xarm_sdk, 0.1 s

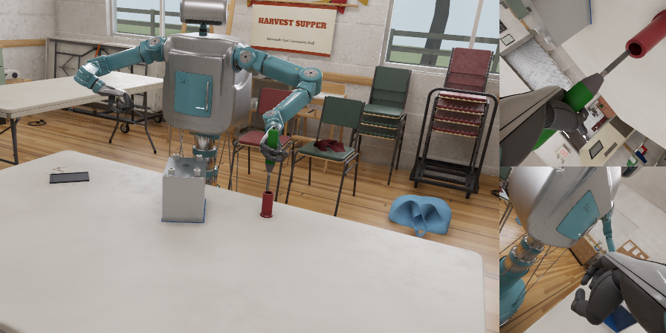R 354 -204 994, -10 33 -94, -39 86 34, 3, tips 18 34 106, 19 60 108, 6 43 74. L 516 604 1002, 47 87 -19, -86 49 16, 0, tips 18 -62 117, 21 -68 124, 5 -38 120. Base. Camera 1872 1092 1459, -86 -39 -33, -43 90 7
right.set_servo_cartesian([354.3, -204.3, 993.8, 160.1, 2.1, -156.4])
right.set_gripper_position(24)
right.move_thumb(17.8, 33.9, 106.2)
right.move_index(18.5, 59.9, 108.0)
right.move_middle(5.8, 43.3, 74.4)
left.set_servo_cartesian([516.0, 603.8, 1002.2, 140.1, 75.9, -159.0])
left.set_gripper_position(0)
left.move_thumb(18.3, -62.3, 116.9)
left.move_index(21.5, -67.6, 123.9)
left.move_middle(5.0, -38.5, 119.9)
base.move(0.0, 0.0, 0.0)

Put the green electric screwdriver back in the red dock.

right.set_servo_cartesian([354.1, -204.5, 993.9, 160.1, 2.1, -156.4])
right.set_gripper_position(23)
right.move_thumb(17.8, 33.2, 106.2)
right.move_index(18.7, 60.6, 107.8)
right.move_middle(5.7, 43.4, 74.5)
left.set_servo_cartesian([511.2, 605.3, 989.2, 140.1, 75.9, -159.0])
left.move_thumb(22.8, -78.3, 106.9)
left.move_index(21.0, -50.8, 118.7)
left.move_middle(5.0, -34.4, 117.7)
base.move(0.2, -0.1, 0.0)
